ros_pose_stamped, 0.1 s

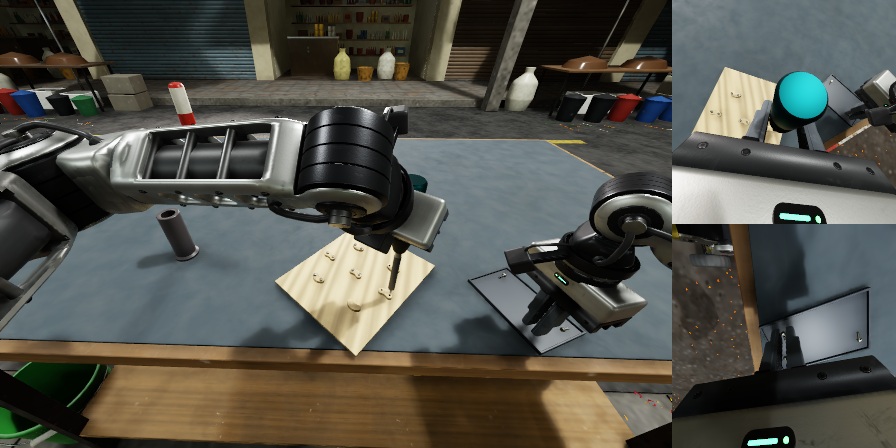R 357 -290 27, 0 0 -100, 97 25 0, 7. L 414 -80 158, 58 -41 -71, -57 -82 0, 35. Base. Camera 127 4 380, 79 4 -61, 5 -100 0
right_pose: {position: {x: 0.3571, y: -0.2900, z: 0.0272}, orientation: {x: 0.612, y: 0.791, z: -0.001, w: 0.001}}
right_gripper: {position: 0.0074}
left_pose: {position: {x: 0.4136, y: -0.0797, z: 0.1578}, orientation: {x: 0.881, y: -0.277, z: 0.366, w: 0.116}}
left_gripper: {position: 0.0345}
base: {forward: 0.0000, left: 0.0000, turn_left: 0.000}

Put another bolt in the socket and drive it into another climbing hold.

right_pose: {position: {x: 0.3608, y: -0.3048, z: 0.0302}, orientation: {x: 0.612, y: 0.791, z: -0.001, w: 0.001}}
right_gripper: {position: 0.0197}
left_pose: {position: {x: 0.4133, y: -0.0796, z: 0.1585}, orientation: {x: 0.881, y: -0.277, z: 0.366, w: 0.117}}
left_gripper: {position: 0.0000}
base: {forward: -0.0001, left: 0.0000, turn_left: 0.000}
